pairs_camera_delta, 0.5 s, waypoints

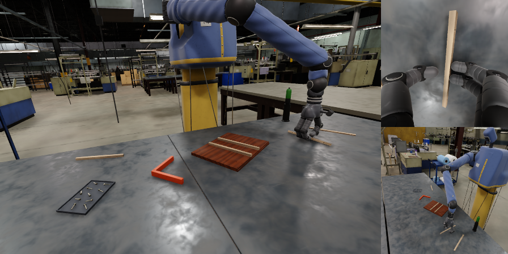R 595 53 909, 6 95 31, -91 18 -38, 24, tips 0 -24 158, 15 23 160, -15 22 160. Base. Camera 374, -6 -95 -31

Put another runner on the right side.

position x=+9 y=-6 z=+2 rotation rx=+0.0 ry=+0.0 rz=+0.0 grip=+1 thumb thumb_x=+0 thumb_y=+0 thumb_z=+0 index index_x=+0 index_y=-1 index_z=+0 middle middle_x=+0 middle_y=+0 middle_z=+0 | base forward=+0 left=+0 turn_left=+0.0
